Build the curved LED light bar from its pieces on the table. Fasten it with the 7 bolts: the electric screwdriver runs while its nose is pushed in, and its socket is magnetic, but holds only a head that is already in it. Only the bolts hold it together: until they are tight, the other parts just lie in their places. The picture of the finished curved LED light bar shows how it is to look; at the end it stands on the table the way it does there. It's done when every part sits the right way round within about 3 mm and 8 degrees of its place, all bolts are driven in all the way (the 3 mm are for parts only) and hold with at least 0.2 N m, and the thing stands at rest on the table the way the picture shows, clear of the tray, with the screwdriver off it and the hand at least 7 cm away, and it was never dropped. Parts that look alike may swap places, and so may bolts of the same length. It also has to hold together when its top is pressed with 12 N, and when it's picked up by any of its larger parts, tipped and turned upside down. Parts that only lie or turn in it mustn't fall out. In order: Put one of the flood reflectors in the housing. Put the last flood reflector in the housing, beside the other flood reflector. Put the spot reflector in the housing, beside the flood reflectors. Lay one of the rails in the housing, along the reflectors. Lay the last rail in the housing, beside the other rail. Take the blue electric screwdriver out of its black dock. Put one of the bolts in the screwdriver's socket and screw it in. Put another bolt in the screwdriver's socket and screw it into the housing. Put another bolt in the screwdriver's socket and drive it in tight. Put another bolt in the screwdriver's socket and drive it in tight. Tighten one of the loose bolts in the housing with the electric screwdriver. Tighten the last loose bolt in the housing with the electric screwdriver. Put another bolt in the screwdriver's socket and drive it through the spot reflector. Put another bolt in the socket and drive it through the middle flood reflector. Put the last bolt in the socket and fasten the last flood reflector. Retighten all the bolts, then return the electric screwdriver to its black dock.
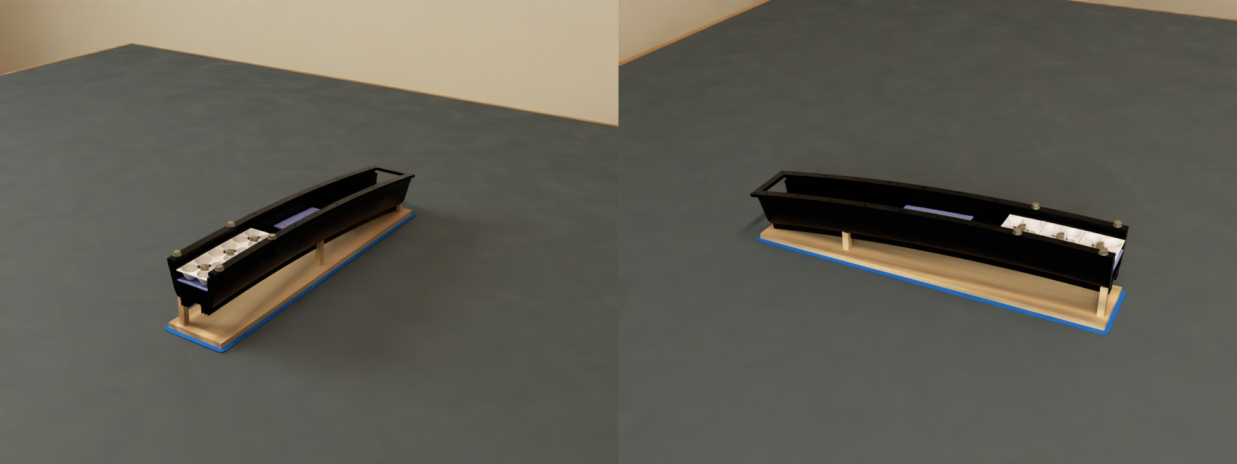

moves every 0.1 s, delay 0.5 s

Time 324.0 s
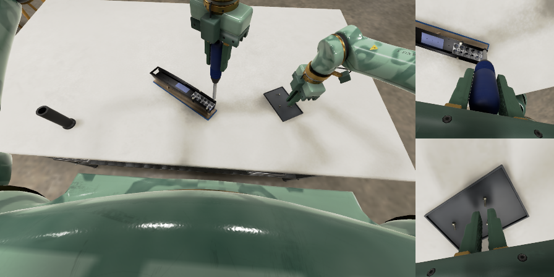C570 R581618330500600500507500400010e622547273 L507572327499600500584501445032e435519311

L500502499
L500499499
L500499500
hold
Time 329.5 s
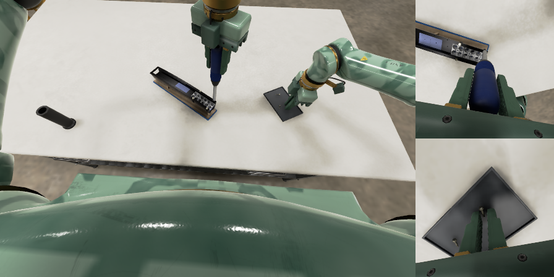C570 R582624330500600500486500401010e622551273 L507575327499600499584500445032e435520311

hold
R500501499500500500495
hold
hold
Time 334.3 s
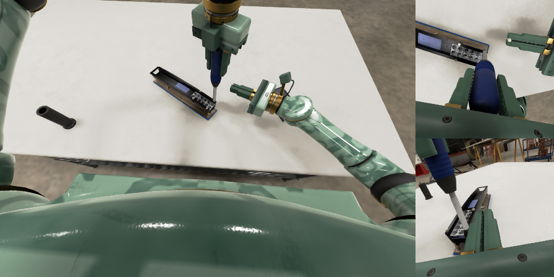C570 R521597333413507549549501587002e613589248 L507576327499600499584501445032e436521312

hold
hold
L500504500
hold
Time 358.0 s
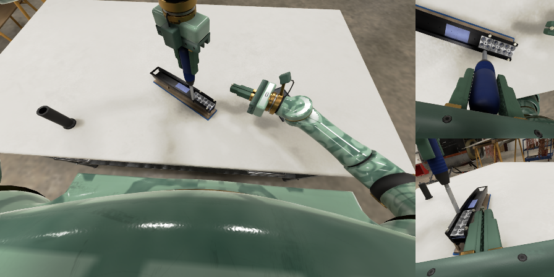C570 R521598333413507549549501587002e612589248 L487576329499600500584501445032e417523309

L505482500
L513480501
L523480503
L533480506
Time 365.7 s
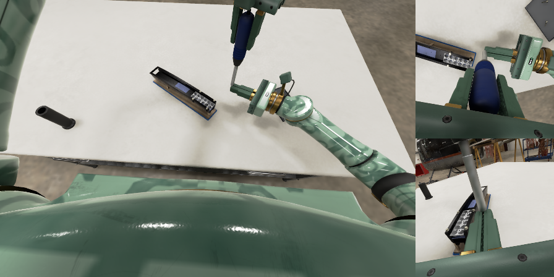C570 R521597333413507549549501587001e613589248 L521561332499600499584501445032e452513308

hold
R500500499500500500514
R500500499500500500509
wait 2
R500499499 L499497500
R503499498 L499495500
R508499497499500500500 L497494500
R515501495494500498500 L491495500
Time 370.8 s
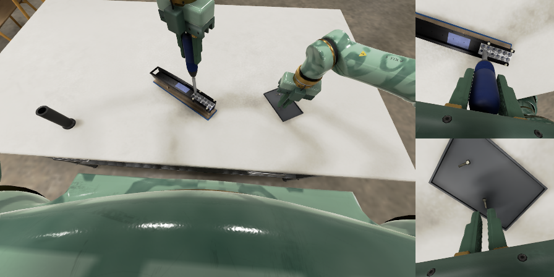C570 R573617327500600501595501469010e621550274 L490572333499600500584501445032e421520309

L499501500
hold
L500500499
hold
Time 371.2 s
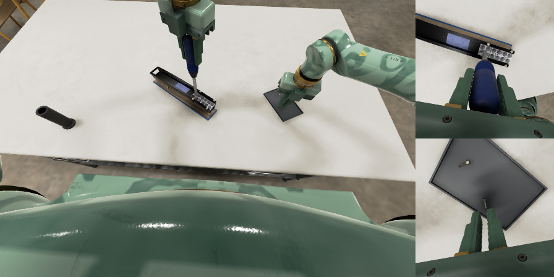C570 R573617327499600501595501469010e621550274 L490574333499600499584500445032e421521309

L500500499
L500500499
L500501499
L500502499
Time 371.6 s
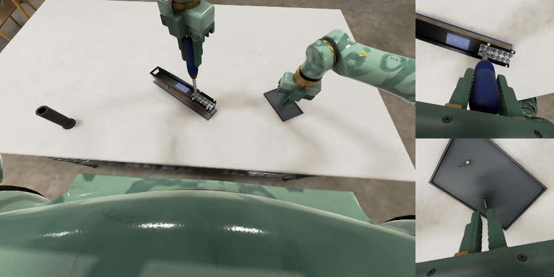C570 R573617327499600501595501469010e621550274 L490574333499600499584500445032e421521309

L500502499
L500502499
L500502499
L500499499
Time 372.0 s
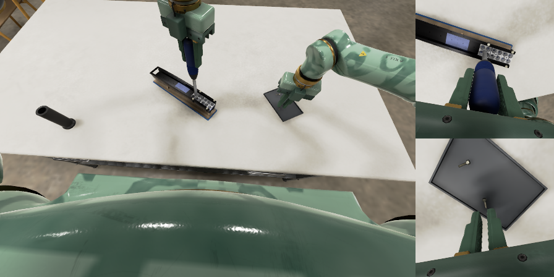C570 R573617327499600501595501469010e621550274 L490575333499600499584501445032e421522309

hold
hold
hold
hold
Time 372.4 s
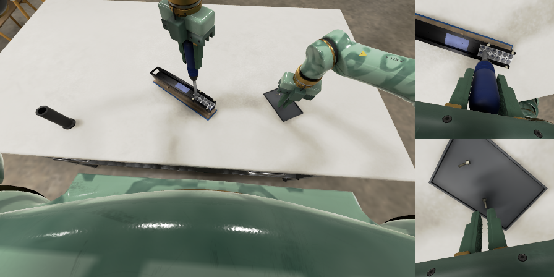C570 R573617327499600501595501469010e621550274 L490576333499600500584501445032e421522309

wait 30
R501500500497500501500
R501501500493501502500 L500500500
R501504500487501504500 L500501500
R501505500482501506500 L500502499
R500506500480502508500 L500503499
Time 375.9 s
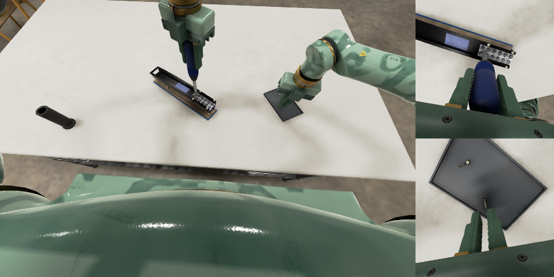C570 R573617327499600501595501469010e621550274 L490576333499600500584501445032e421522309

R500507500480502507500 L500504499
R500506499485501505500 L500504500
R500505500491501503500
R500504500496500501500 L500503500
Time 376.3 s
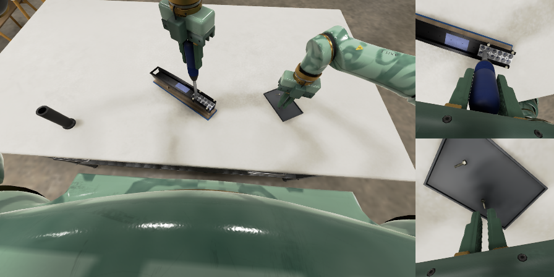C570 R574619327494598484595501468010e617551279 L490576333499600500584501445032e421522309

R500503500498500500497
hold
R500500499 L500503499
R500500499503500499500
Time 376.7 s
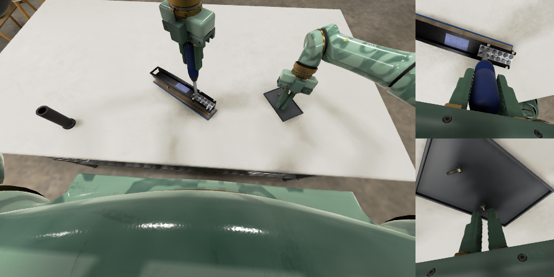C570 R574622327485591462594501465010e610552285 L490577333499600499584501445032e421523310

R502500500505500498500
R503501501510500496500
R503501501515500495500 L500503500
R503501501518500494500
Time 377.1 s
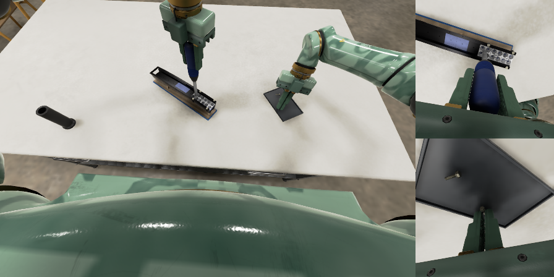C570 R574623327485591461594500465003e609553286 L490577333499600499584501445032e421523310

R503502501520500493500
R502502502517500494500 L500503500
R501501502513500496500
R500500501508500498500 L500503500
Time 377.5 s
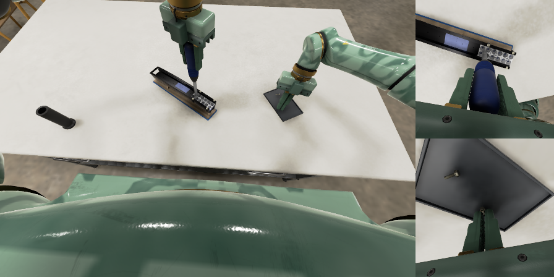C570 R575623327491597477594500465003e614553281 L490577333499600499584501445032e421523310

R500500500504500499495
hold
hold
L500503500
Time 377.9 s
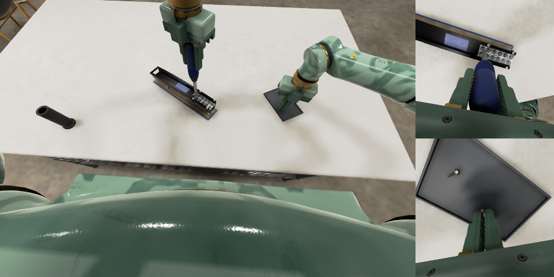C570 R575624328498600498594501466003e620553275 L490577333499600499584501445032e421523310

hold
hold
hold
hold
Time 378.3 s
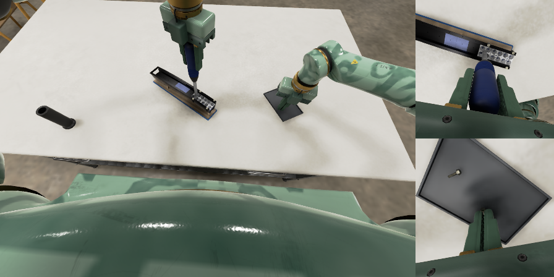C570 R575624328499600501594501466002e620553274 L490577333499600499584501445032e421523310

hold
hold
R500498499
R500495499 L499502500
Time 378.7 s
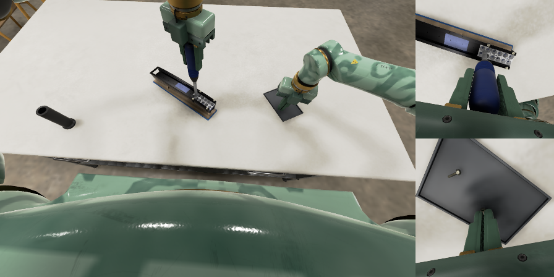C570 R575624328499600501594501466002e620553274 L490577333499600499584501445032e421523310

R499492500500499501500
R494489501502496503500
R487487501505490508500 L500502499
R478486501510484514500 L500503499
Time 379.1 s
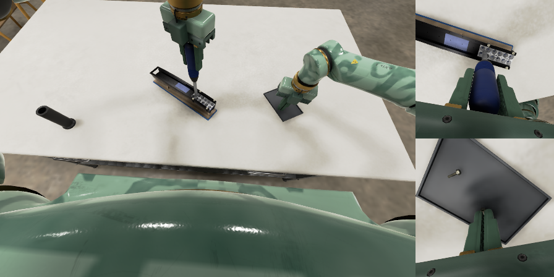C570 R575624328499600501594501466002e620553274 L490577333499600499584501445032e421523310

R468487502516478519500
R459486504521473522500
R455484504526471524500
R454482504530471524500
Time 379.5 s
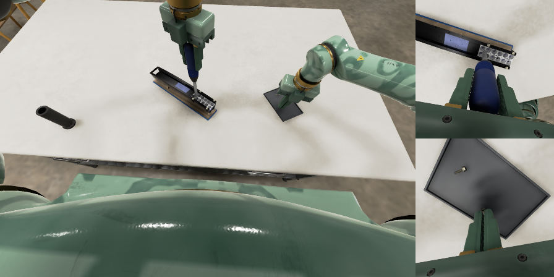C570 R572619328491599506596510476002e622552272 L490578333499600499584501445032e421523309

R454482503534473522500
R455482503537476520500 L500503499
R456481502539479519500
R459481501539482518500
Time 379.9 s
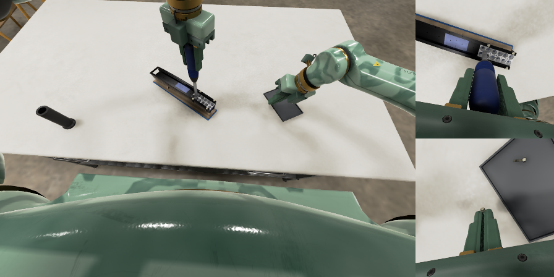C570 R557614330461589523592537514002e626555264 L490578333499600500584501445032e421523310

R463482501538487516500 L500503500
R466484502536491514500e474556481
R471486502532495511500
R478489501526498509500
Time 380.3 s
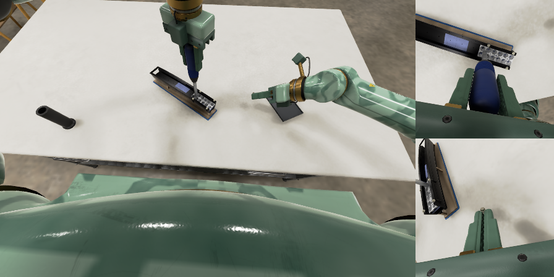C570 R536605332424551541562537569002e627563258 L490578333499600500584501445032e421523310

R487493500516499506500
hold
hold
L500503499
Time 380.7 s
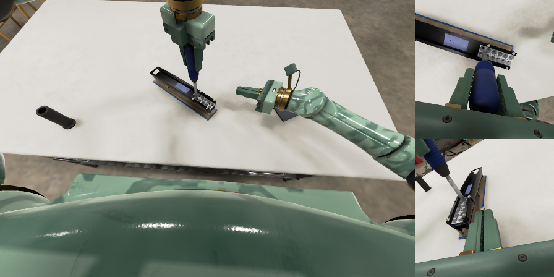C570 R524599332413518546548511587002e618582251 L490578333499600499584501445032e421523310

hold
L500503500
hold
hold
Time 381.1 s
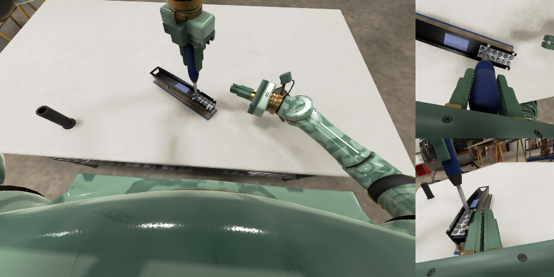C570 R521597332412507547547501588002e612590248 L490578333499600500584501445032e421523310

hold
hold
hold
hold
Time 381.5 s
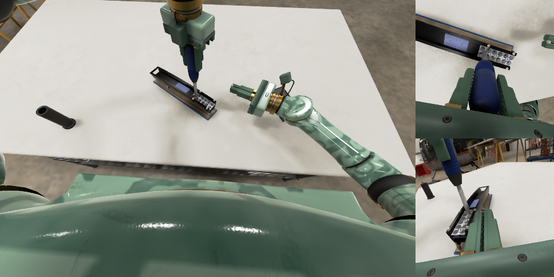C570 R521597332412507547547501588002e612590248 L490578334499600499584501445032e421524310

hold
L500504499
hold
hold
L500503500
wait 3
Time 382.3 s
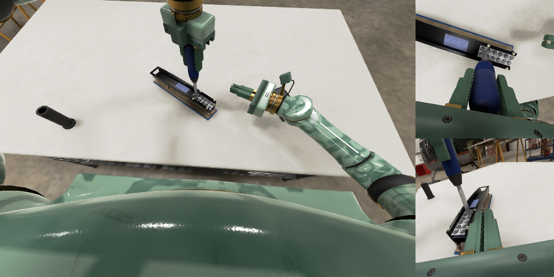C570 R521597332412507547547501588002e612590248 L490578333499600500584501445032e421524310

hold
hold
hold
hold
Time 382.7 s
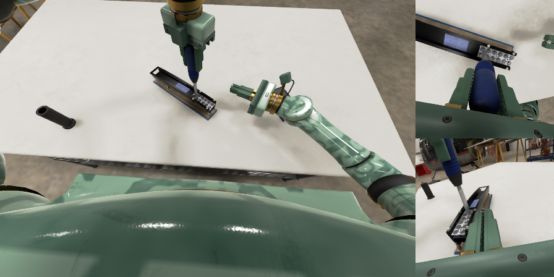C570 R521597332412507547547501588002e612590248 L490578334499600500584501445032e421524310

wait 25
L500501500
L500500500
L500498500
L500494499
L501490499
L504483499
L512478499
L521475499
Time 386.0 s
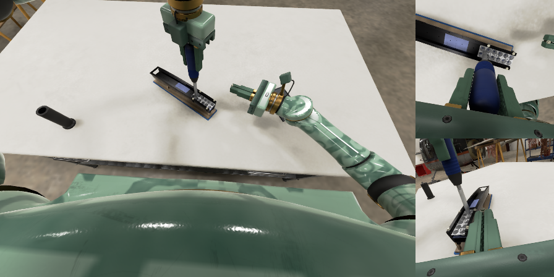C570 R521597332412507547547501588002e612590248 L490578334499600499584501445032e421523310

L532475499
L540475499
L545476499
L545478499
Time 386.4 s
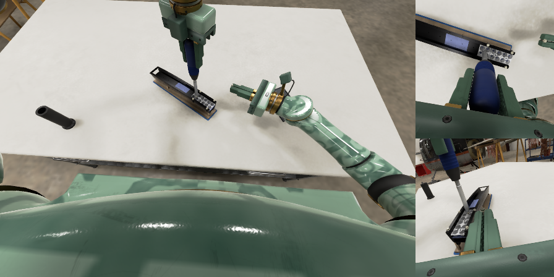C570 R521597332412507547547501588002e612590248 L491573333499600499584500445032e423519309

L540483500
L531488500
L520493500
L510496500
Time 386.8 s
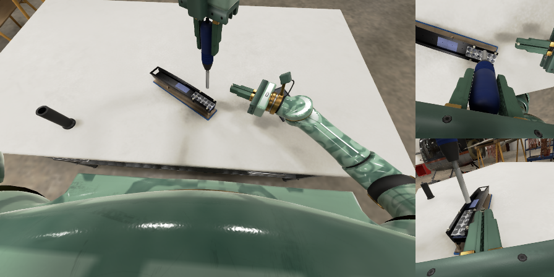C570 R521597332412507547547501588002e612590248 L505563333499600499584501445032e439512309

L503498500
hold
hold
hold
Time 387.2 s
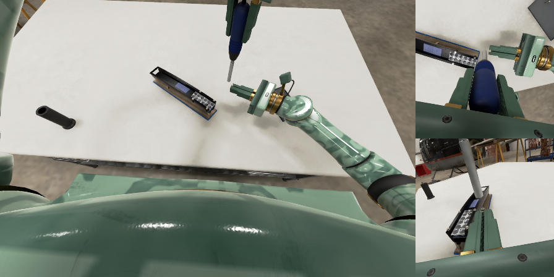C570 R521598332412507547547501588002e612590248 L521557333499600499584501445032e454509307

hold
hold
hold
hold
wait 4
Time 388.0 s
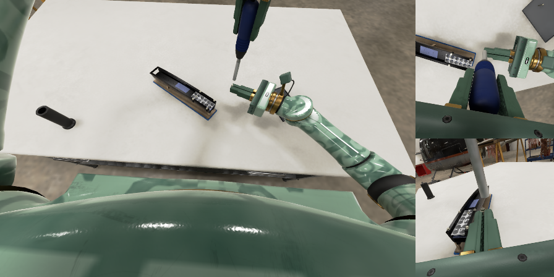C570 R521598332412507547547501588002e612590248 L522557334499600500584501445032e455509307

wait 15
L500499499
L499501497
L498503495
L498505495
L499505496
R500499499 L499504497
L499503498
L499502499
L499502499
R500499500 L500502499
